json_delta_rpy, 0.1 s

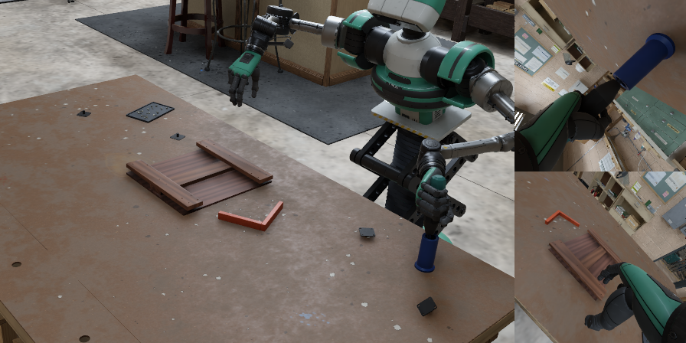R 572 -232 931, 0 0 -100, 97 26 0, 72, tips 15 3 124, 23 90 125, 6 91 125, -10 40 66, -21 39 59. L 632 566 928, 16 99 -6, -97 17 20, 0, tips 35 -61 104, 20 -35 74, 5 -37 75, -9 -33 72, -21 -33 71. Base. Camera 1857 1247 1714, -60 -65 -47, -76 65 5

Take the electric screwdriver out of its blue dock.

{"left": {"position": {"x": 0.5, "y": 0.7, "z": 15.0}, "middle": {"middle_x": 0.0, "middle_y": -0.4, "middle_z": -1.6}, "ring": {"ring_x": 0.2, "ring_y": 0.5, "ring_z": 1.5}, "little": {"little_x": 0.2, "little_y": 0.8, "little_z": -1.4}}}
